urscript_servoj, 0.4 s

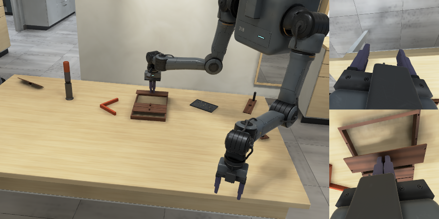R joints 0 4 29 91 49 -95 40, 327 -504 79, -1 0 -100, -88 47 1, 7. L joints 7 6 19 91 18 -100 8, 441 430 128, 0 0 -100, 70 -71 0, 68. Torso joints 554. Base. Camera 1030 1065 893, -40 -78 -48, -90 42 6
servoj([-0.0028, 0.0750, 0.5127, 1.5835, 0.8516, -1.6567, 0.6961]) # right
rq_move(237) # right
servoj([0.1209, 0.1000, 0.3273, 1.5923, 0.3115, -1.7466, 0.1378]) # left
rq_move(70) # left
set_torso([0.554])
set_base([0.000, 0.000, 0.0000])

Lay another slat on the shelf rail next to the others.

servoj([0.0105, 0.0606, 0.5293, 1.5612, 0.8481, -1.6268, 0.6888]) # right
rq_move(255) # right
